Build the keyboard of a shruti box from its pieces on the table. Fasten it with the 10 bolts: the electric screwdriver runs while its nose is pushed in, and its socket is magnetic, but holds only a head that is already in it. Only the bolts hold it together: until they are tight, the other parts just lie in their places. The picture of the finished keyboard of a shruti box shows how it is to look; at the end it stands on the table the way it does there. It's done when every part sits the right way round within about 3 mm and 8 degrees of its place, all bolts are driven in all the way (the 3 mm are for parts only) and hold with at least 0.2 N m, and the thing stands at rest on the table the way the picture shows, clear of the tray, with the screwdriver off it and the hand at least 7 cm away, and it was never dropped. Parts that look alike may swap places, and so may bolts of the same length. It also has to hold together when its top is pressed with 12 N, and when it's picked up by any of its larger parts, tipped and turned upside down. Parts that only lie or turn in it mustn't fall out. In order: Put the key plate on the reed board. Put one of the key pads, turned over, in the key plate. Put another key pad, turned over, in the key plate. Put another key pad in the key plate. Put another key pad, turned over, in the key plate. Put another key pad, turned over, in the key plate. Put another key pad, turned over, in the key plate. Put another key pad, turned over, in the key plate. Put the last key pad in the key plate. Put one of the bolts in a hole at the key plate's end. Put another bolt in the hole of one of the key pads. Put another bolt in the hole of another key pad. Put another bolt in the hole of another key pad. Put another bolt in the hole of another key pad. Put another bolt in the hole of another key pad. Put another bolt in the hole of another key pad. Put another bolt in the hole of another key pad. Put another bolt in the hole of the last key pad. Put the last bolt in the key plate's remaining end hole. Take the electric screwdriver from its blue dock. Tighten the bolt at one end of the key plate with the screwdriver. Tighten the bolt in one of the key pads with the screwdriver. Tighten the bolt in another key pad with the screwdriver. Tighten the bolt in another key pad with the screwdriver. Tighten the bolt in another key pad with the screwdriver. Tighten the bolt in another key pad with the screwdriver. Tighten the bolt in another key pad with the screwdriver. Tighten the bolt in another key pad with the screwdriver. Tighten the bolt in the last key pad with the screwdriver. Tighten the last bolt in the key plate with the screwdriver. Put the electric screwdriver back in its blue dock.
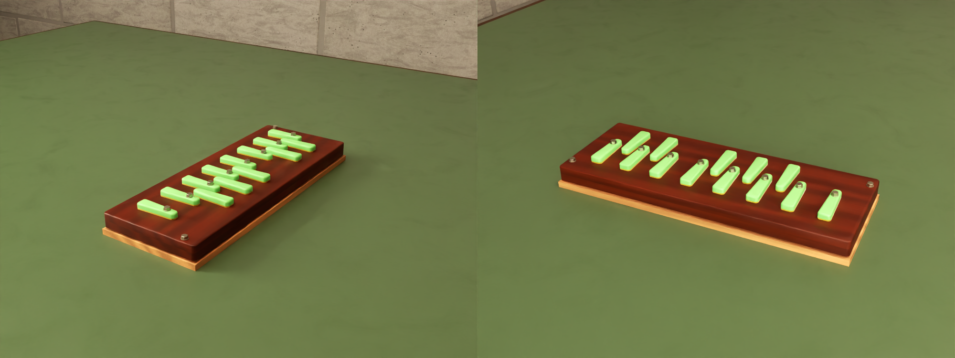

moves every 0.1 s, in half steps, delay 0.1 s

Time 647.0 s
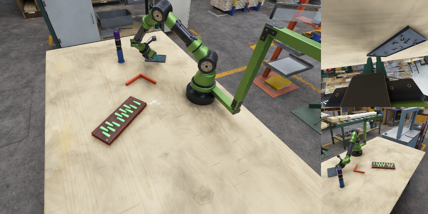C546 R497658521560569542443500582012e501564457

R537510527
R532512524
R521514515
R510514507
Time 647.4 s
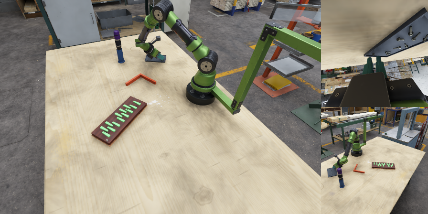C546 R504661526560569542443500582012e502564460

R504512502
R500508500
R500506500500500500488
R498504501
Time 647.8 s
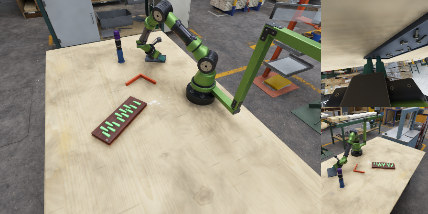C546 R504663526560569542443500582012e501565461

hold
hold
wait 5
Re488506484
hold
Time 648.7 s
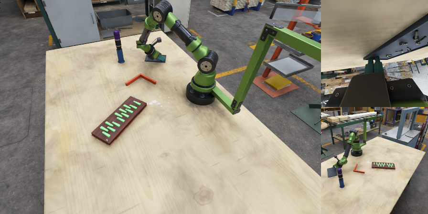C546 R504663526560569542443500582006e500566460

hold
hold
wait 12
R502500499
R502496499
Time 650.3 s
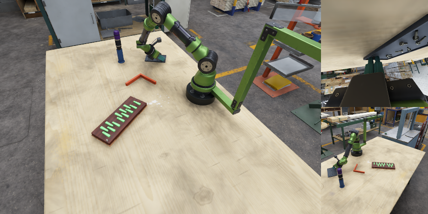C546 R504663526560569542443500582006e499566459

R496486495
R490474490497502502500
R481462474495502506500
R472456458494504509500
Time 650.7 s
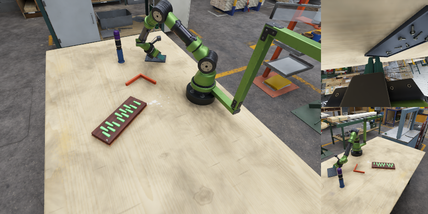C546 R502658524558571540443500582006e502562457

R461460439493506510500
R454466430492508513500
R448472422491506514500
R446478418491506514500
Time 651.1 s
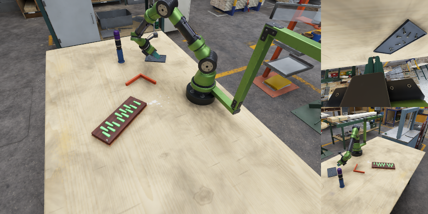C546 R494651512554577535447499585006e506556452

R443484415491506511500
R445486411491506511500
R447488410494506512500
R449490409494506512500
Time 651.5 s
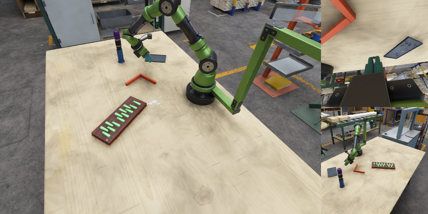C546 R481647490547584527450500587006e509552445

R450492408494506512500
R452494406493506510500
R455496407493506510500
R458498407494504512500
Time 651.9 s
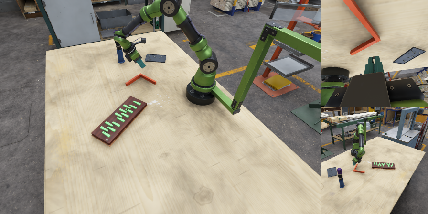C546 R471646471541589521454500589006e509551439

R459498406494504512500
R462498404495504511500
R464498403494506509500
R464498403494506512500
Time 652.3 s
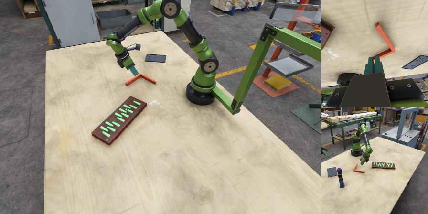C546 R463645450535592517457500590006e509551433

R465500404494504512500
R467502403494504512500
R470502401495504511500
R472502400494506512500
